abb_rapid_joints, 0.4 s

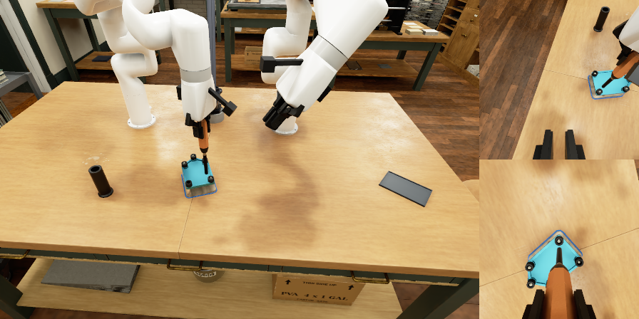R joints 19 17 28 94 -8 72 -20, 464 43 1012, 0 0 -100, 93 -37 0, 27. L joints -9 0 5 103 36 73 -89, 574 239 1120, 15 -56 -82, -97 -26 0, 11. Camera 1093 190 1427, -76 -4 -64, -7 100 1
T_ROB_R: MoveAbsJ [18.7,16.5,27.8,94.1,-8.1,71.6,-20.4], vmax, fine, tool0;
T_ROB_R: g_MoveTo 26.9;
T_ROB_L: MoveAbsJ [-8.8,0.1,4.9,102.7,36.3,73.2,-88.7], vmax, fine, tool0;
T_ROB_L: g_MoveTo 11.3;

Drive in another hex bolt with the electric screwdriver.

T_ROB_R: MoveAbsJ [19.8,18.5,27.8,92.2,-9.1,71.7,-19.3], vmax, fine, tool0;
T_ROB_R: g_MoveTo 0.3;
